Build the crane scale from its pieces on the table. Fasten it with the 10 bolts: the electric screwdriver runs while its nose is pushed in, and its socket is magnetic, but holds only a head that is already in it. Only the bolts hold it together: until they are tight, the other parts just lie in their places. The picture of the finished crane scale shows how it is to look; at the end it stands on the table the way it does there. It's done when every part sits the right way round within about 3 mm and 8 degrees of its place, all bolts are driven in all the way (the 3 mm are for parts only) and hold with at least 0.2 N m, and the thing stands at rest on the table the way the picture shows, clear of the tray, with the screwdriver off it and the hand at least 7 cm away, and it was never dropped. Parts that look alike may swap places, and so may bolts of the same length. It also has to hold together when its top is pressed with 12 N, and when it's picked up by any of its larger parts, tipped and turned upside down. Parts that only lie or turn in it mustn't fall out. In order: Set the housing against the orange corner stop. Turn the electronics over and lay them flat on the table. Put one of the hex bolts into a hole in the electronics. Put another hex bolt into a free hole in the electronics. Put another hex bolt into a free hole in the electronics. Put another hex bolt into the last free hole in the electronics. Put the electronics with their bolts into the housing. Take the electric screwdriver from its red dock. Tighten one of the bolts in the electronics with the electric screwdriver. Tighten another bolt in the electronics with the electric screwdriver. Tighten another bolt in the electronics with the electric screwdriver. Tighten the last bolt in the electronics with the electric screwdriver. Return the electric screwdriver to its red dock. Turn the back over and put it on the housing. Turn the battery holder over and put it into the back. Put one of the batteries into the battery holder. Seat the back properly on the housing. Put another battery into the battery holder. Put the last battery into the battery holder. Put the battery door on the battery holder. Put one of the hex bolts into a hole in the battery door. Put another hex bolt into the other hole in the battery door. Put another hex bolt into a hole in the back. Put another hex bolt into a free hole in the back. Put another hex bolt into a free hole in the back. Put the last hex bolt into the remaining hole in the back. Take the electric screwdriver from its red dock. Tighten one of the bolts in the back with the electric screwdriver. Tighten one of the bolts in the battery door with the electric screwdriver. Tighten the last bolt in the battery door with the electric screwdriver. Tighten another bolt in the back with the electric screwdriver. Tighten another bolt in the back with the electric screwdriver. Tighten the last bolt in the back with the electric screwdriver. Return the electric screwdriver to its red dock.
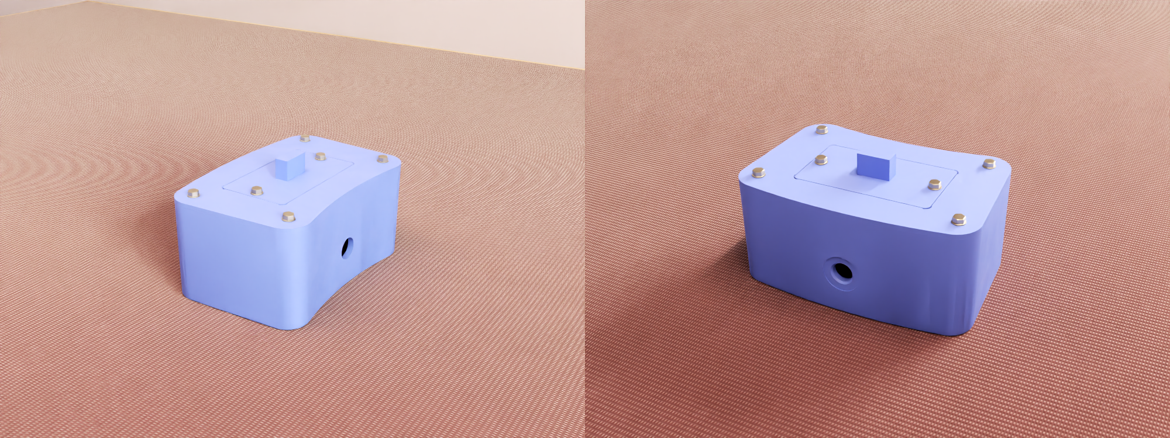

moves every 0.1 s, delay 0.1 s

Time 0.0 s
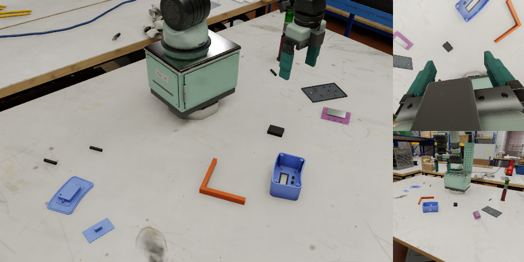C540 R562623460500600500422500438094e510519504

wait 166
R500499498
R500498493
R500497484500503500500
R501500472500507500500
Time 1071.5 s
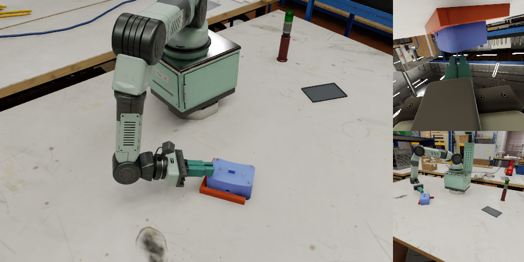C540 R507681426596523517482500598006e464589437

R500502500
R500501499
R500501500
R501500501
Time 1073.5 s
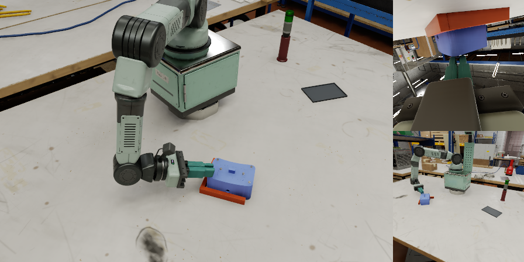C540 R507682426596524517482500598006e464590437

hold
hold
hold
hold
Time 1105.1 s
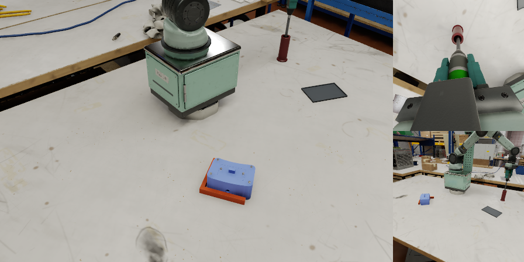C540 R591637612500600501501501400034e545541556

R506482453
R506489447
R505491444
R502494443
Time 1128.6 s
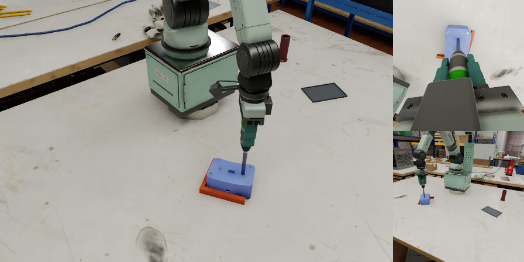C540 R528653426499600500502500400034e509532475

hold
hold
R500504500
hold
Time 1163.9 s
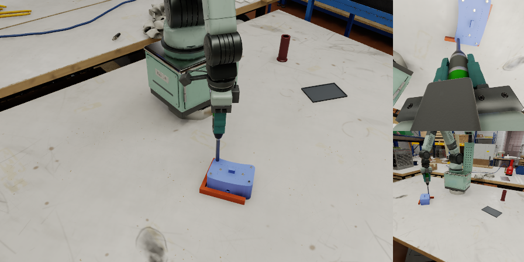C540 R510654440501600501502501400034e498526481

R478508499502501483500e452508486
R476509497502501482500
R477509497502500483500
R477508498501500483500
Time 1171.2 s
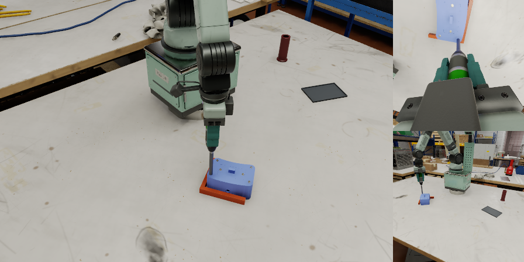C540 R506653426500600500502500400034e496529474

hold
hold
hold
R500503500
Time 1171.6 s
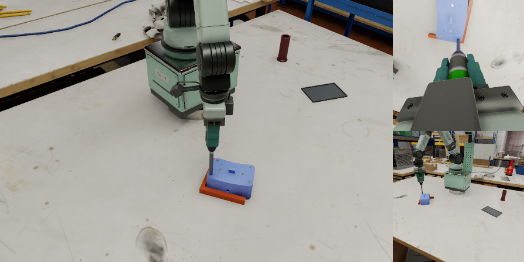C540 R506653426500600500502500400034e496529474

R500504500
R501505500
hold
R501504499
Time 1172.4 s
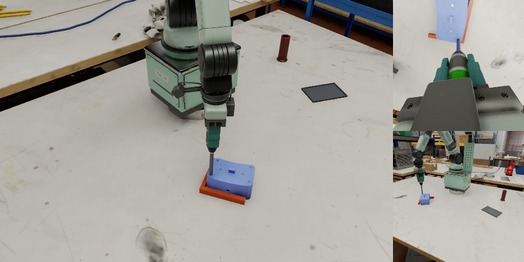C540 R506654426499600500502501400034e497530474

R501506500
R502506501
hold
hold
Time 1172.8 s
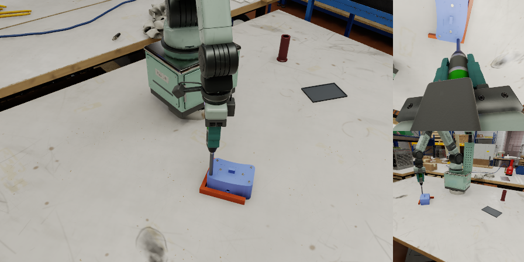C540 R506654426498600500502500400034e497530474

hold
R501506501
R502506501
R503507501
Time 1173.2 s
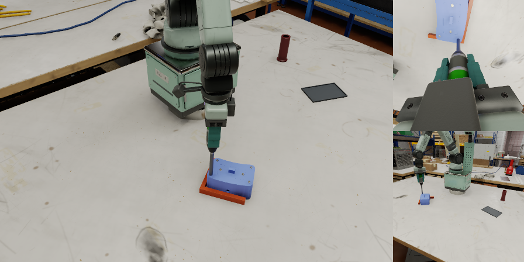C540 R506654426498600500502500400034e497530474

hold
R503508500
hold
hold
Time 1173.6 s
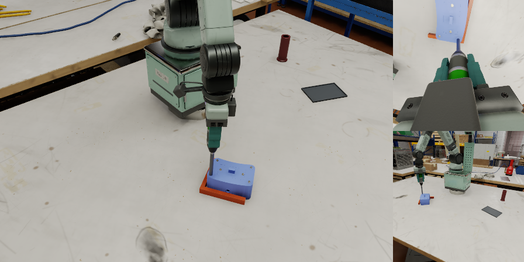C540 R506654426497600500502500400034e498530474

R502508501
hold
hold
R502509501
hold
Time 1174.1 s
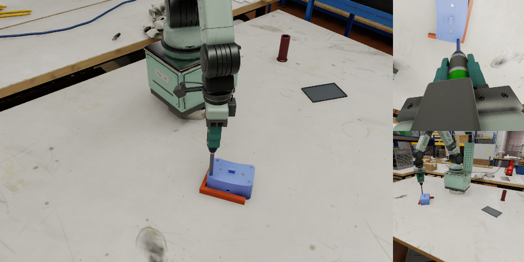C540 R506654426497600500502500400034e498530474

hold
hold
hold
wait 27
R500508501500500498500
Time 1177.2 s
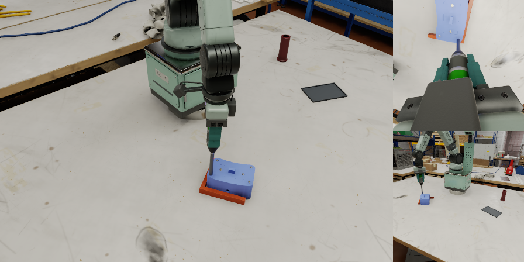C540 R506654426497600500502500400034e498530474

R496506500500500496500
R490505499501500493500
R484505497503500488500
R480506496504500484500
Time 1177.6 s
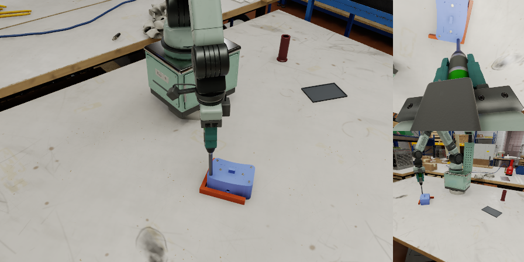C540 R504654426506600502503502400034e493530473

R478507496504501482500
R478507496504501482500e452516488
R479508495504500482500
R481508496503500484500
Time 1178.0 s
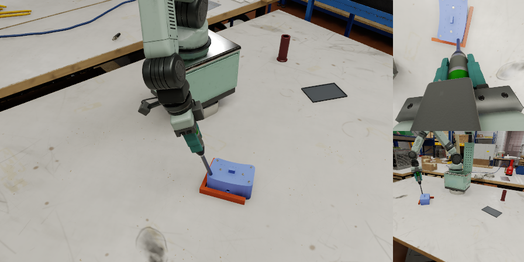C540 R495655423533594508503508400034e472535469

R485504497502500488500
R489499498501500493500
R493496499501500496500
R499493498500500500500
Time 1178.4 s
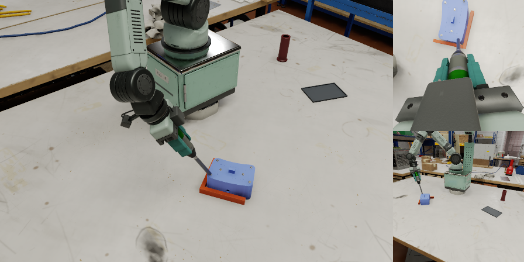C540 R489656422548587511505510401034e458541466

R513491498498500507500
R527490497497500512500
R536490496497500514500
R540491496497500514500
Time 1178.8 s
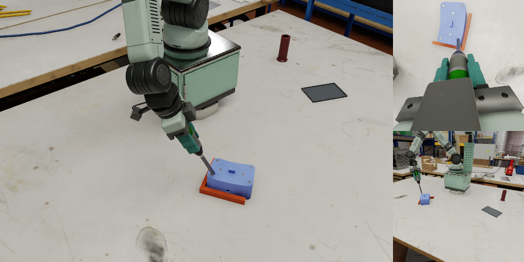C540 R496653421538592509504508400034e465537468

R541492497496500514500
R541494497497500514500
R541495495497500513500
R541496493497500512500
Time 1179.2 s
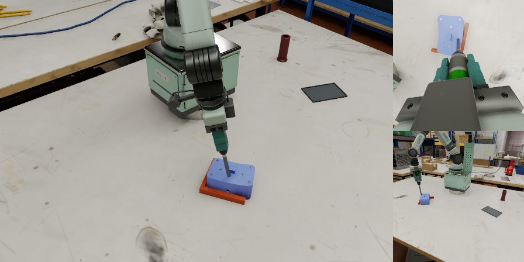C540 R513650420518598505502505400034e485532470

R539496493497500512500
R531498494497500510500
R523499496498500507500
R515499496499500504500
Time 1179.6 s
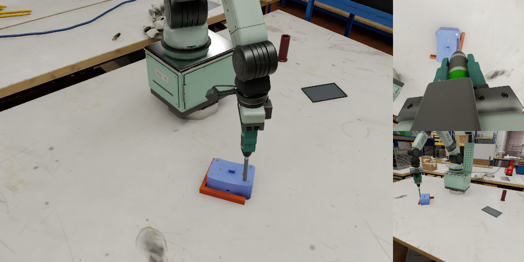C540 R528650417502600501502501400034e503533470

R510499496
R507500497
hold
hold
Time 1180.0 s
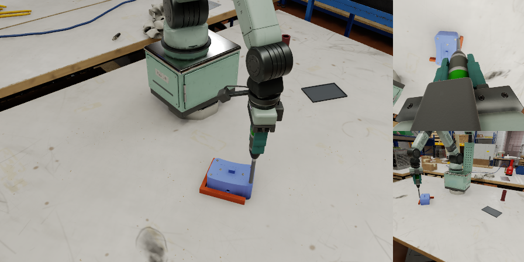C540 R532650416500600500502500400034e508535470

hold
R500499500
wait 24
R499500503
R497501506
R497502506
R498503504
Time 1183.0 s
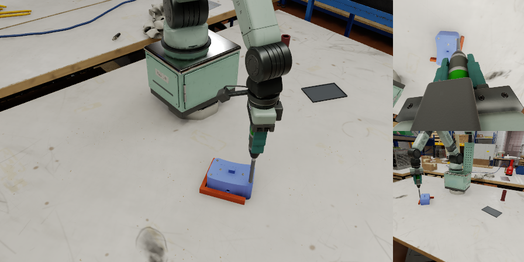C540 R532650417500600500502500400034e507535470

R499503503
R500502502
R500502501
R500503500
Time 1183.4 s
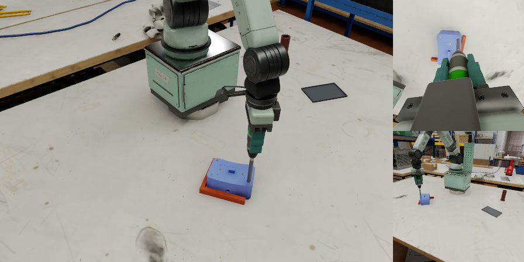C540 R531651418500600500502500400034e507535470

R501504500
R501505500
R501505501
R500505501
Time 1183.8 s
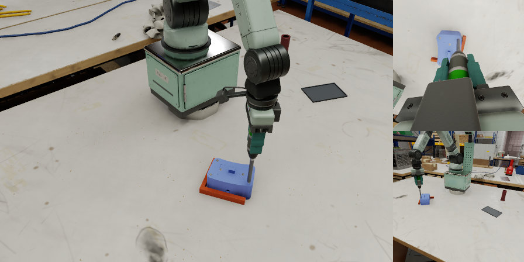C540 R532652418500600500502500400034e508535470

hold
hold
R500504501
hold
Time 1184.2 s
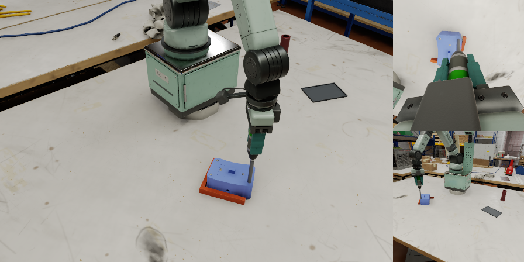C540 R532653418500600500502500400034e508535470

R500504501
R500504501
hold
R500504501
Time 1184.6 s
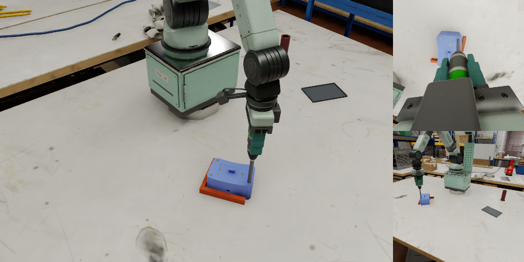C540 R532653419500600500502500400034e508535470

hold
hold
hold
hold
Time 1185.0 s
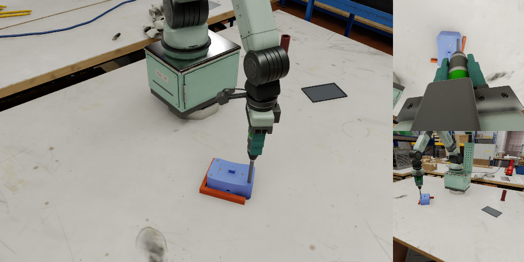C540 R532653419500600500502500400034e508535470

hold
hold
R500504501
R500505501
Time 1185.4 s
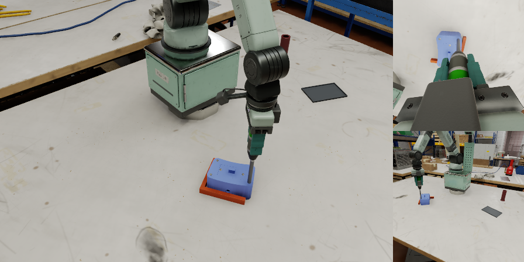C540 R532653419500600500502500400034e508535470

R500506501
hold
R499506501
R498506502
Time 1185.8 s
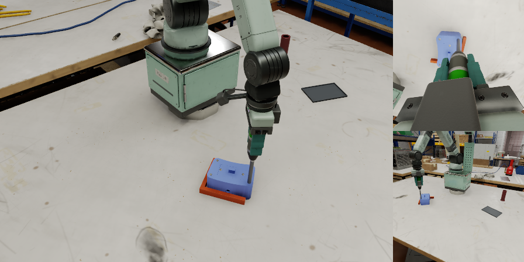C540 R532654419500600500502500400034e508536469

hold
hold
hold
R498506502
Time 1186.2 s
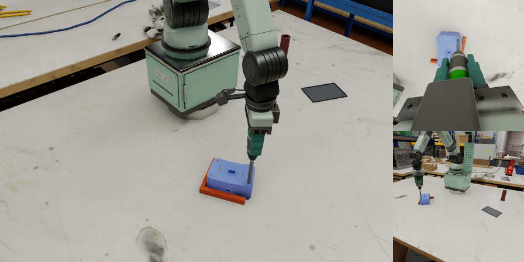C540 R531654419500600500502500400034e508535469

R498507502
hold
R498507502
R498508502
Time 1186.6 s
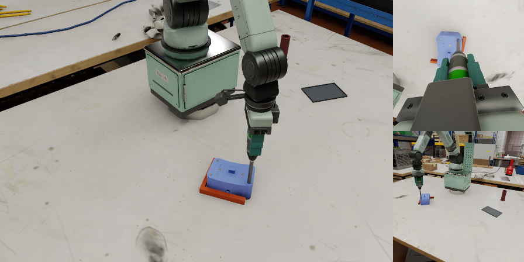C540 R531654419501600499502499400034e508535469

R497508502
R497509502
hold
R497509502
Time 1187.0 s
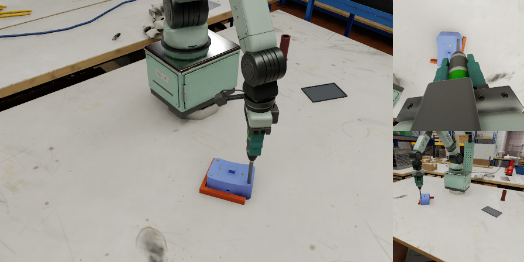C540 R531654419501600500502499400034e507535469

R497510502
hold
hold
hold
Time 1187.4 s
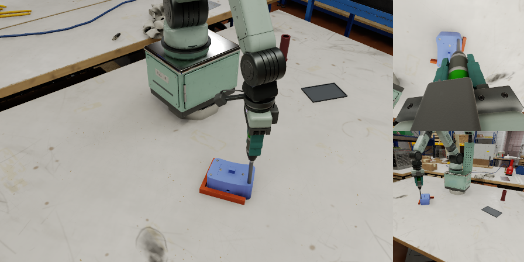C540 R531654419501600500502500400034e507535469

R498510503
hold
hold
R498511502
hold
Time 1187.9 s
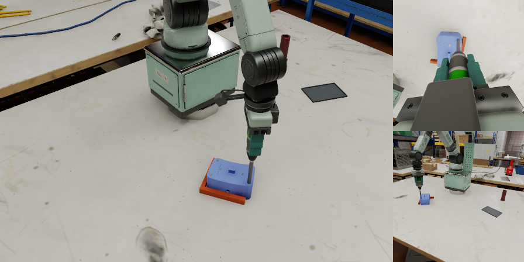C540 R531654419501600499502499400034e507535469

R497511502
hold
hold
hold
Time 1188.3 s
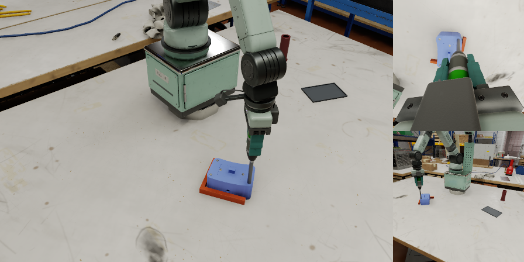C540 R531654419501600500502500400034e507535469

hold
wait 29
R498510502
R501508501500500503500
R505505501500500505500
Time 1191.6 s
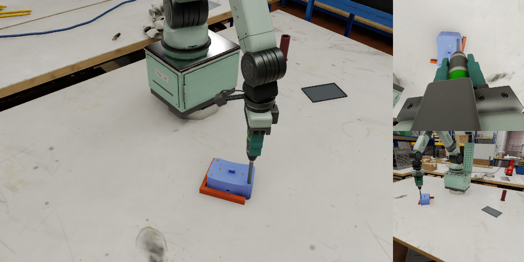C540 R531654419501600500502500400034e507535469

R511504502498500510500
R517504505496500515500
R521506506496500518500
R522507506496500518500
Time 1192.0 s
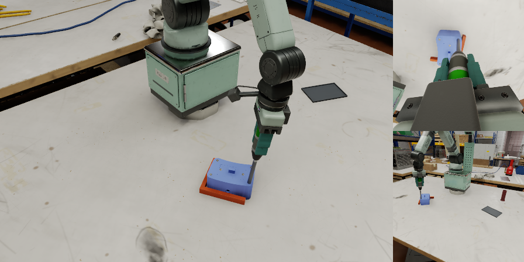C540 R536654419487599497502497400034e518537472

R522509506496500519500
R520510506496500518500
R517507505497500514500
R512502503499500509500
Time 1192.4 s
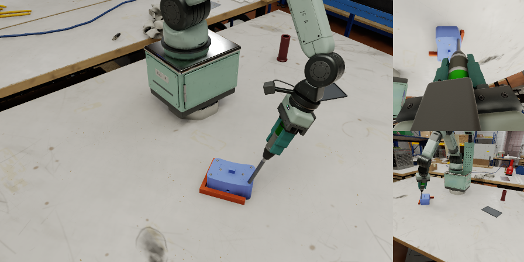C540 R545656422458590490504491401034e538546477

R508498502500500505500
R507494502500500503500
R505489501e503498507
R502485501
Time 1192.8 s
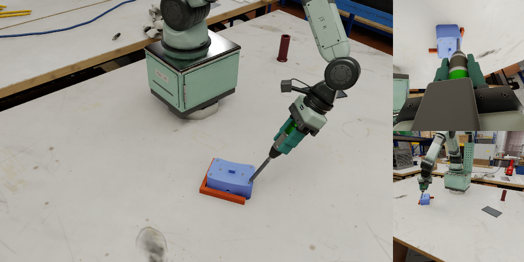C540 R549656423450586489505490401034e544550478

R505477507
R509469516
R516468528500500499500
R521473538501500498500
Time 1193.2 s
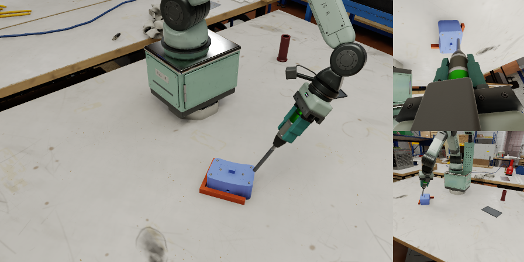C540 R551647426450586488505490401034e542545483

R523479543501500497500
R523484545501500496500
R522487549501501495500
R519490550501501496500
